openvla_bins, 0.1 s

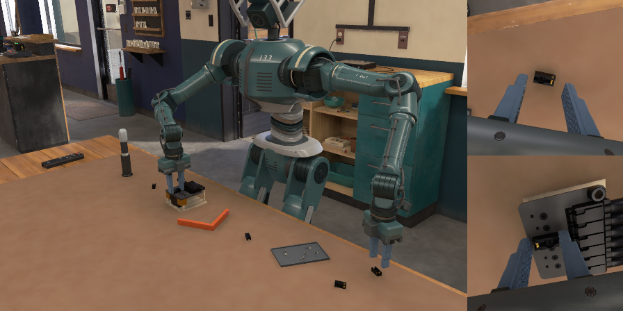R -208 119 1665, 3 94 33, 77 -23 59, 33. L 390 275 1233, 3 94 33, 30 31 -90, 43. Base. Camera 722, -3 -94 -33

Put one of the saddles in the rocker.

128 127 128 128 128 128 101 128 129 128 128 128 128 99 128 128 128
